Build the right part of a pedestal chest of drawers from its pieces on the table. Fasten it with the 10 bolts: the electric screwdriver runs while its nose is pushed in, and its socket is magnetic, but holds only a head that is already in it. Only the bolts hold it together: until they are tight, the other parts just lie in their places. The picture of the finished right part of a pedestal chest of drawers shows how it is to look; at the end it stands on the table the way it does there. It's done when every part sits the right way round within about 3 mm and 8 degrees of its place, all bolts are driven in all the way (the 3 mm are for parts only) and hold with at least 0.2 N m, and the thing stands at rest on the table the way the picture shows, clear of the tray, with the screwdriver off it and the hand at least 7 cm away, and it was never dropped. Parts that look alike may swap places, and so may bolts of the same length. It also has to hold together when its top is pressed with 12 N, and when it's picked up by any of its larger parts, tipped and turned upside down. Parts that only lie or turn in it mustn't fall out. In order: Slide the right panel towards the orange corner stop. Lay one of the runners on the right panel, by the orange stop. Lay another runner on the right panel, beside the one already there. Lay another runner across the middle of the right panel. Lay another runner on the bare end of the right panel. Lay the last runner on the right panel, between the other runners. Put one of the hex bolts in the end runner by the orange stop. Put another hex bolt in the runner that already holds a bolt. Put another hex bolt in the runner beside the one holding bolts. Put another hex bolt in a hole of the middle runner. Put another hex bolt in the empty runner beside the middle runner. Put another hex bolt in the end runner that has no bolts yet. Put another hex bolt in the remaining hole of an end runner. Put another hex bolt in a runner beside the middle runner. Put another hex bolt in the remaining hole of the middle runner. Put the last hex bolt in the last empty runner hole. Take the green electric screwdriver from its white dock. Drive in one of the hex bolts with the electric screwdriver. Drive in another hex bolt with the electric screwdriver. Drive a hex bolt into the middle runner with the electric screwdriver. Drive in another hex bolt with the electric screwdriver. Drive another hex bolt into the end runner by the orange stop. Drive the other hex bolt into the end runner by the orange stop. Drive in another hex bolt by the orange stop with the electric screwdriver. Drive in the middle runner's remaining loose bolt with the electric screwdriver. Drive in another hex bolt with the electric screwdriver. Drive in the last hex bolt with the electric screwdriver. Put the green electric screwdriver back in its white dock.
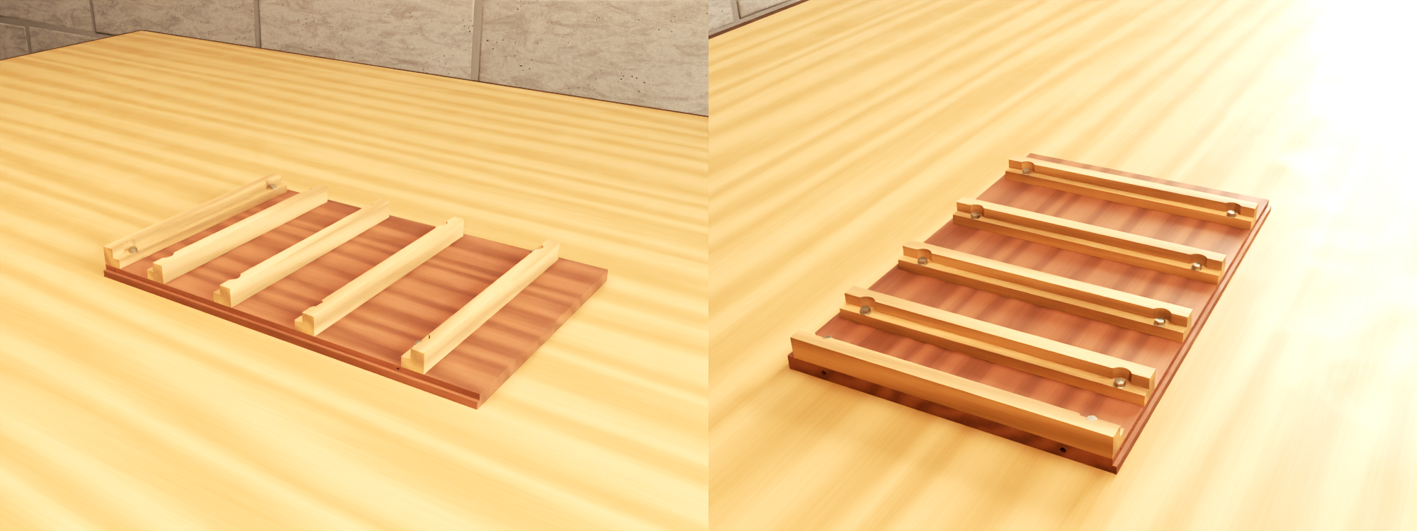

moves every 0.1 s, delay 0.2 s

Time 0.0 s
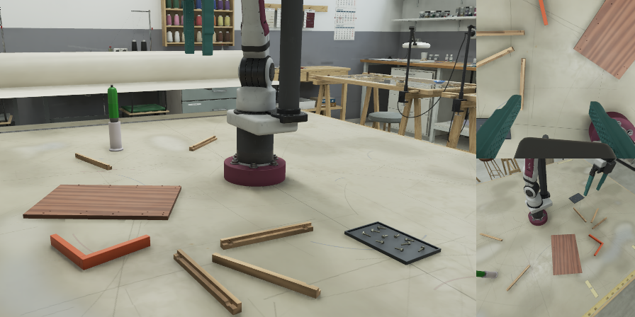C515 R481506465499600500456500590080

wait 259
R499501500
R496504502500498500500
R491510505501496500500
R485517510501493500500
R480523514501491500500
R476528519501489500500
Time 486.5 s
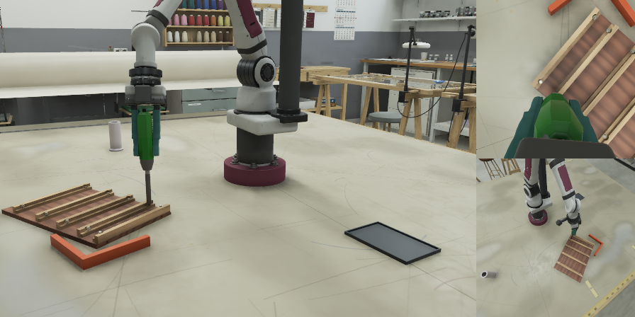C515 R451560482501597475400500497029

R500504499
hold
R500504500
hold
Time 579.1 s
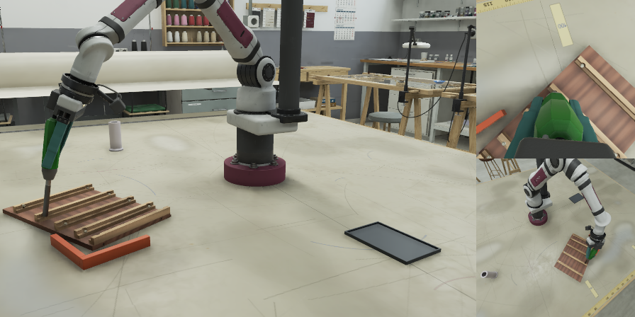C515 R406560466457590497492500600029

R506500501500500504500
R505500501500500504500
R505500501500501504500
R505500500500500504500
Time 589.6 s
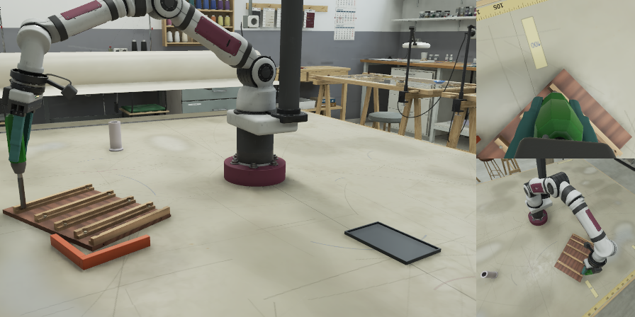C515 R384560477475597498493500600029

R501504500
hold
hold
hold
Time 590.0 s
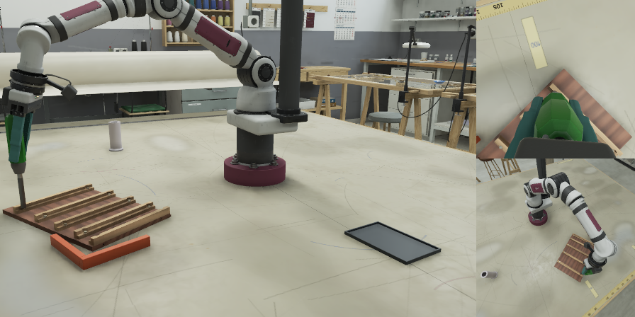C515 R384560477475597498493500600029

hold
hold
hold
R500504501
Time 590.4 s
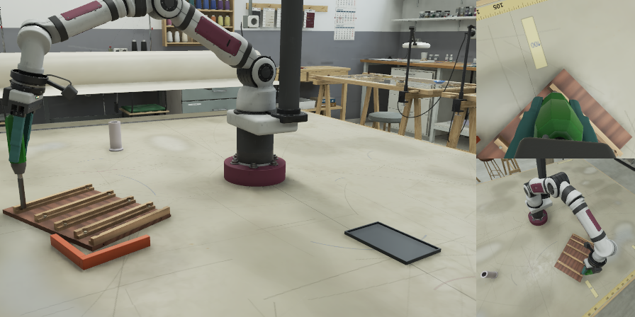C515 R384560477475597498493500600029

hold
R501504500
R501504500
hold
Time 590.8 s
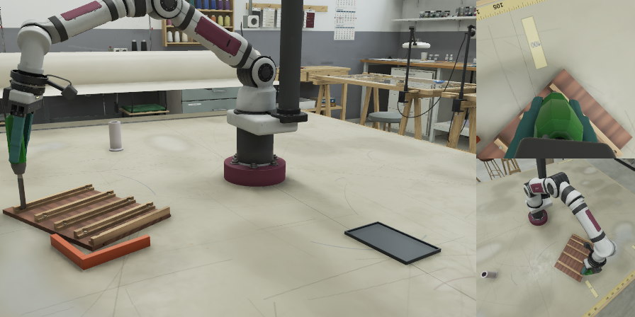C515 R384560477475597498493500600029

hold
hold
hold
hold
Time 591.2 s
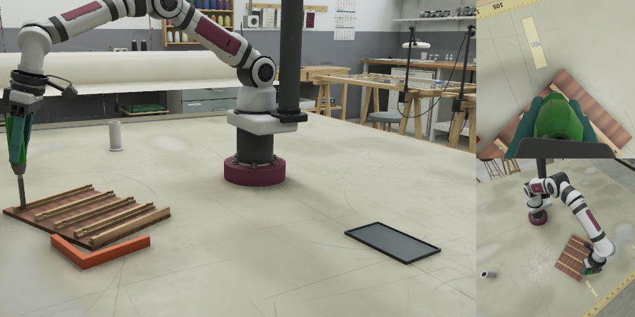C515 R384560477475597498493500600029

hold
R500504500
hold
hold
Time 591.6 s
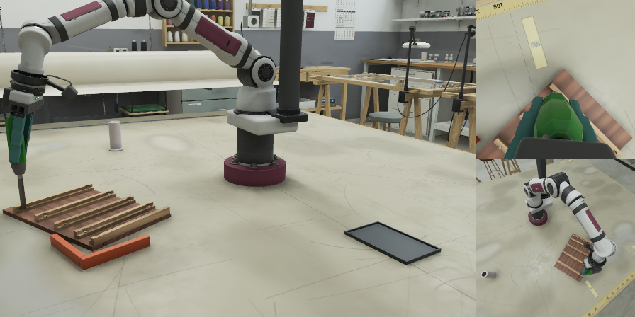C515 R384560477475597498493500600029

R500503501
hold
hold
hold
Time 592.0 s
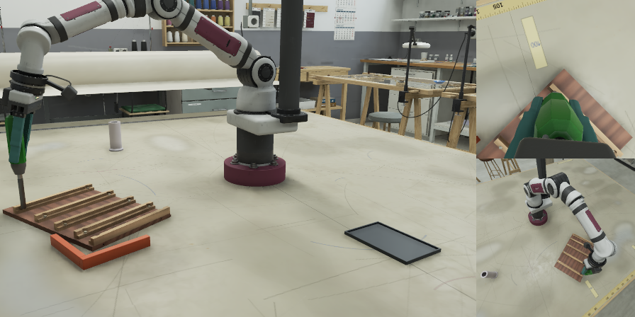C515 R384560477475597498493500600029

hold
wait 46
R501502500
R501500500
R501499500
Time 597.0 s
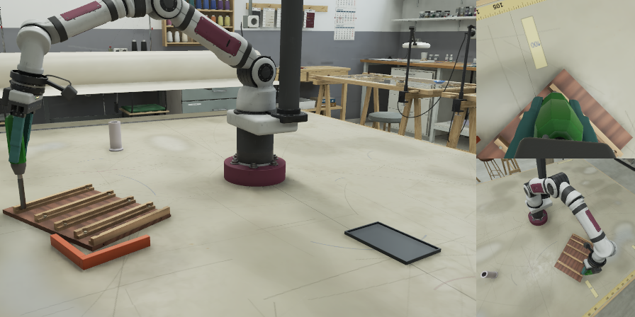C515 R384560477475597498493500600029

R502499501500500501500
R503499501500500503500
R504499500500500504500
R504499500500500504500
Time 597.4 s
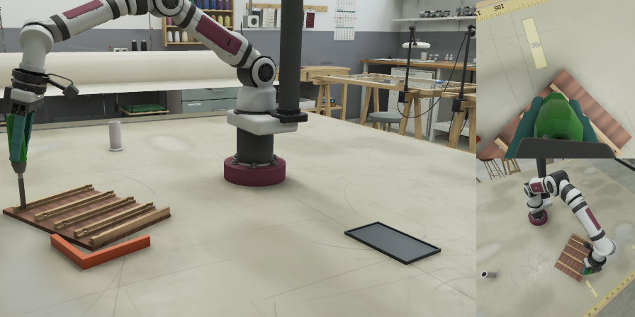C515 R385560477473596498493500600029

R504499500500500504500
R505499500500500505500
R505499501500500505500
R506499501500500504500
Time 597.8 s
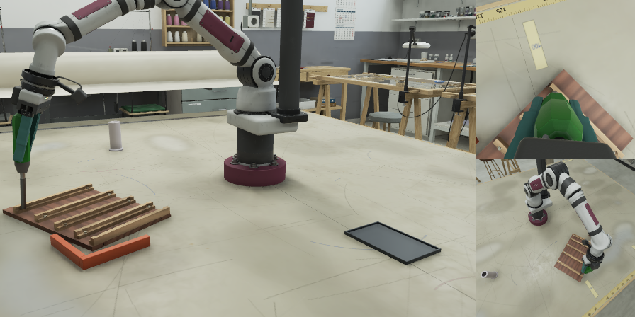C515 R387560477466594497492500600029

R506499501500500504500
R506499501500500504500
R506499501500500504500
R506500500500500504500
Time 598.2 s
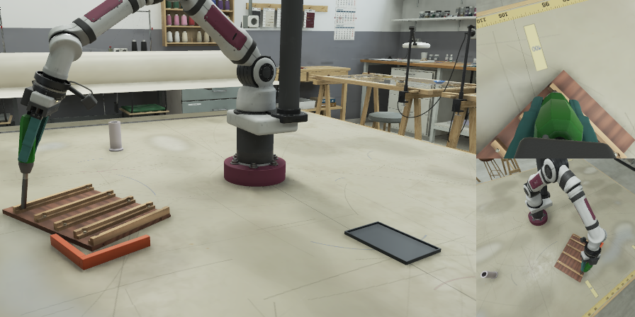C515 R389560477459591497492500600029

R505500500500500504500
R506500500500500504500
R506499500500500504500
R505499500500500504500
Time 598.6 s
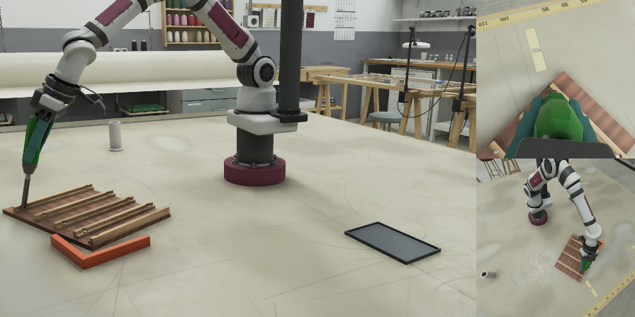C515 R391560477452588497493500600029

R505499501500500504500
R506499500499500504500
R506500500499500505500
R507501501500500505500
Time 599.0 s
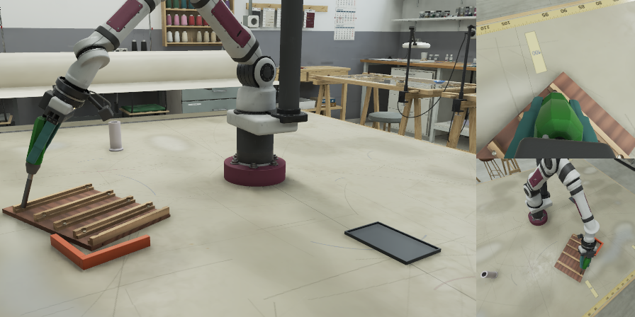C515 R393560477445583496493500600029

R507502501500500506500
R506502501500500506500
R505500500500500505500
R504497501
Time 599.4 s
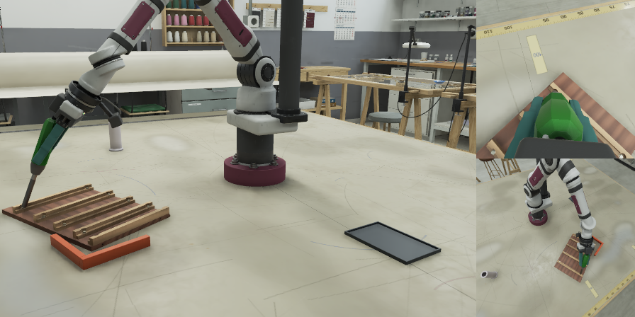C515 R396561478439579495492500600029

R502496501500500501500
R501497500
hold
hold
